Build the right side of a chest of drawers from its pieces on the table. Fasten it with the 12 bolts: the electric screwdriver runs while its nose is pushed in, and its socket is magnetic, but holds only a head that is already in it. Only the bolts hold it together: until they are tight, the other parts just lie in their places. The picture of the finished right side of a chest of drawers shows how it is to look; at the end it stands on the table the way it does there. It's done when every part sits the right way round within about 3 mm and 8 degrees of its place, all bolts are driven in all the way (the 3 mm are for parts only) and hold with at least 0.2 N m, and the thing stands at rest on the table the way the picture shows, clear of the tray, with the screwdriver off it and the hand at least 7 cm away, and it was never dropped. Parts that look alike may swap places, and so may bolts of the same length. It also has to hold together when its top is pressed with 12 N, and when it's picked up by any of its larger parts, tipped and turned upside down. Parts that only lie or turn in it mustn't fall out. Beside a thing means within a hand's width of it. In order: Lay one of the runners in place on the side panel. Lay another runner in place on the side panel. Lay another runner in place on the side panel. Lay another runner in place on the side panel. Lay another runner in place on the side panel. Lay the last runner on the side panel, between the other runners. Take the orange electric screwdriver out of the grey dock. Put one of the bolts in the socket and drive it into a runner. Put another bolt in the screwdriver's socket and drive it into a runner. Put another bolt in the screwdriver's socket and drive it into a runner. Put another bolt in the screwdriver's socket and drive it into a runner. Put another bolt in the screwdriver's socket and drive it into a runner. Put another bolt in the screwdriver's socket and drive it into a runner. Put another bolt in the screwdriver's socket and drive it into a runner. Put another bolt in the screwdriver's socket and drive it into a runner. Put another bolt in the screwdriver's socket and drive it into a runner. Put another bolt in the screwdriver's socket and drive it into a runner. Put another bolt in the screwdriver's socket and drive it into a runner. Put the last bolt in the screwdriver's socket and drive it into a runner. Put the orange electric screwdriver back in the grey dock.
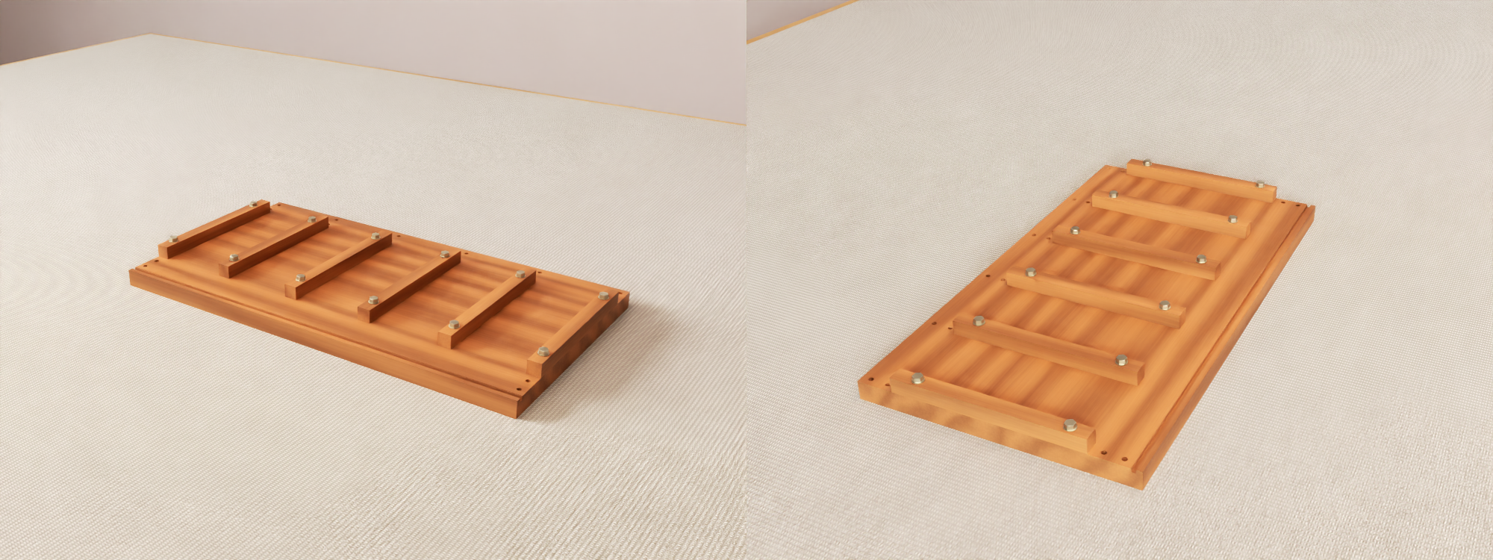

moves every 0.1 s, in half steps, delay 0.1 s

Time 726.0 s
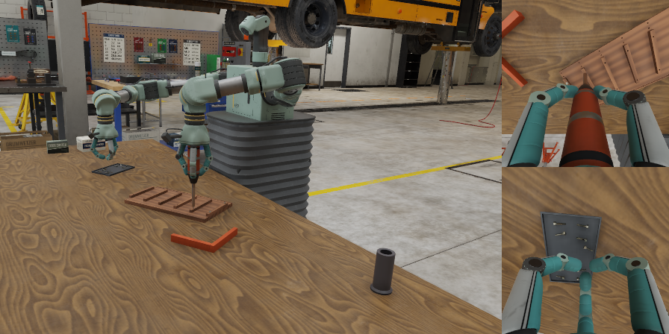C515 R356617671500600500438500578014t500485633i513508632m487508632e386551735 L458594556498600500411499545026t500522645i518490645m482490645e527520568

Lt499474485
L502508502t499474485m537519469
L502508502t499474485
Lt499474485
Lt499474485
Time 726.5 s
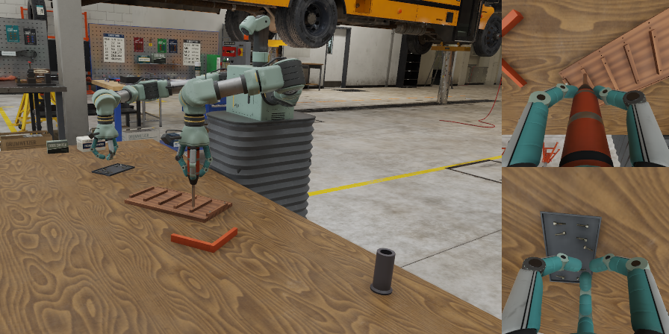C515 R356617671500600500438500578014t500485633i513508632m487508632e386551735 L458595556499600500411499545026t500522645i518490645m482490645e526520568

Lt499474485
L504508502t499474485
Lt499474485
Lt499474485
Lt499474485
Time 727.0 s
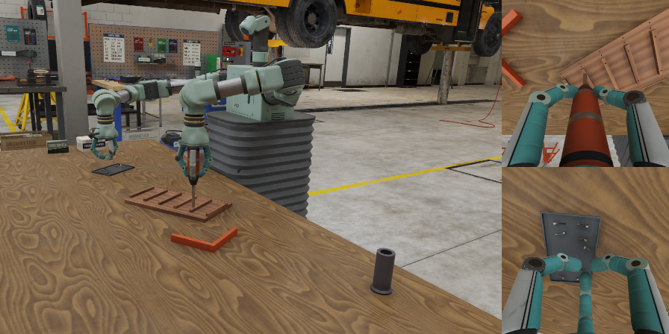C515 R356617671500600500438500578014t500485633i513508632m487508632e386551735 L458596556499600500411499545026t500522645i518490645m482490645e526520568

Lt499474485
Lt499474485
Lt499474485
L502508502t499474485
Lt499474485
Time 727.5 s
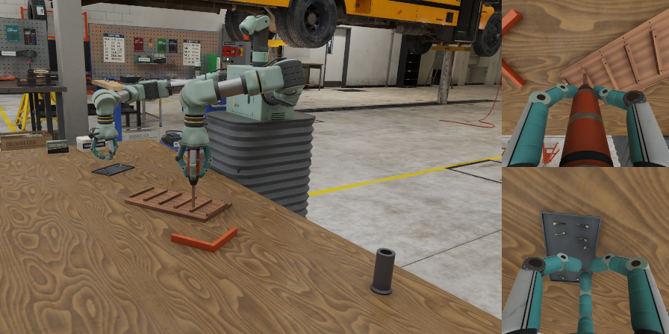C515 R356617671500600500438500578014t500485633i513508632m487508632e386551735 L458596556499600500411499545026t500522645i518490645m482490645e527520568

Lt499474485
Lt499474485
Lt499474485
Lt499474485
Lt499474485
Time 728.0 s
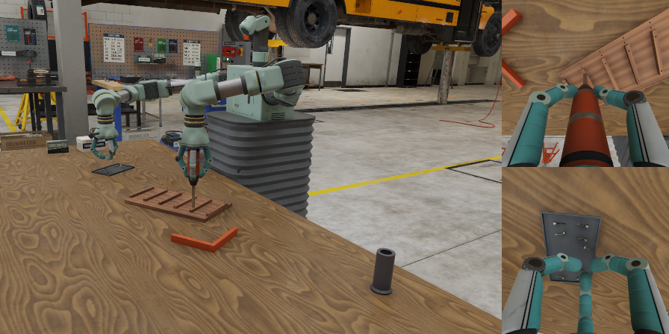C515 R356617671500600500438500578014t500485633i513508632m487508632e386551735 L458596556499600500411499545026t500522645i518490645m482490645e526521568

Lt499474485
Lt499474485
L502506502t499474485
Lt499474485
Lt499474485
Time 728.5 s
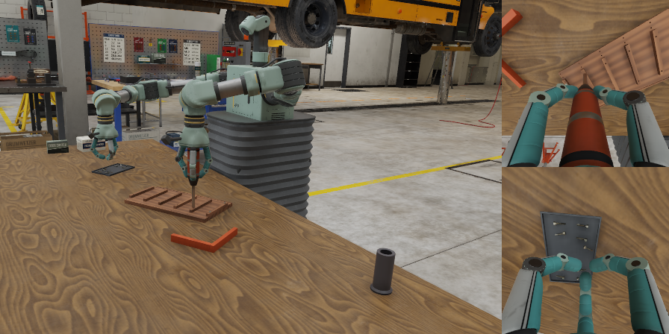C515 R356617671500600500438500578014t500485633i513508632m487508632e386551735 L458596556499600500411499545026t500522645i518490645m482490645e526521568

L502506502t499474485
Lt499474485
L502506502t499474485
Lt499474485
L502506502t499474485
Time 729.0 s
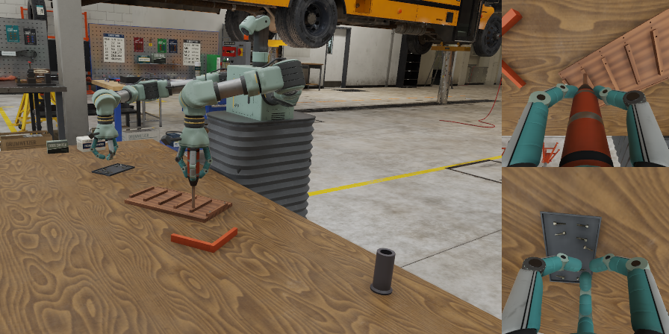C515 R356617671500600500438500578014t500485633i513508632m487508632e386551735 L458596556499600500411499545026t500522645i518490645m482490645e526521568

Lt499474485
L502506502t499474485
Lt499474485
L502506502t499474485
L502508502t499474485
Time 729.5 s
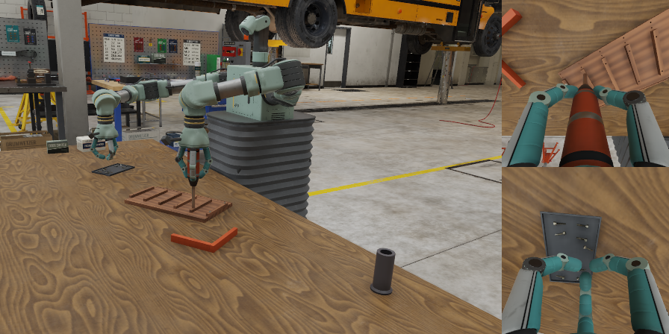C515 R356617671500600500438500578014t500485633i513508632m487508632e386551735 L458596556499600500411499545026t500522645i518490645m482490645e526521568

Lt499474485
Lt499474485
Lt499474485
Lt499474485
Lt499474485m538518469
